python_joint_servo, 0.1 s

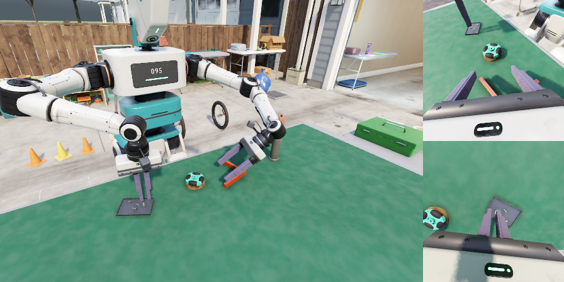R joints 94 44 -108 101 -88 76 70, 455 -213 54, -4 1 -100, -25 -97 0, 13. L joints 75 33 -93 59 -44 79 -102, 494 105 55, -32 -70 -64, -91 42 0, 103. Torso joints 314. Base. Camera 1038 -371 583, -70 53 -48, 59 81 2
right.servo_j([1.649, 0.772, -1.884, 1.757, -1.529, 1.318, 1.219])
right.gripper.move(0.013)
left.servo_j([1.307, 0.580, -1.626, 1.022, -0.761, 1.370, -1.781])
left.gripper.move(0.103)
torso.move(0.314)
base.move(0.000, 0.000, 0.000)

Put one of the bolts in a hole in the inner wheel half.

right.servo_j([1.626, 0.789, -1.891, 1.746, -1.546, 1.298, 1.225])
left.servo_j([1.306, 0.579, -1.626, 1.020, -0.761, 1.371, -1.782])
